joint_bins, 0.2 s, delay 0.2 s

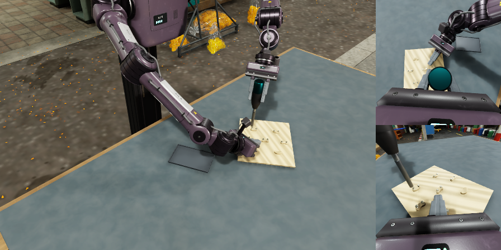R joints 71 16 -122 38 13 51 -102, 650 -12 22, 10 88 -47, 99 -11 1, 0. L joints 102 36 -112 93 -39 10 -90, 586 35 168, 26 -51 -82, -89 -45 0, 35. Torso joints 688. Base. Camera 1070 -746 772, -57 52 -64, 68 73 -1

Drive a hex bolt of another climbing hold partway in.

128 128 128 128 128 128 128 0 128 128 128 128 128 128 128 0 128 128 128 128
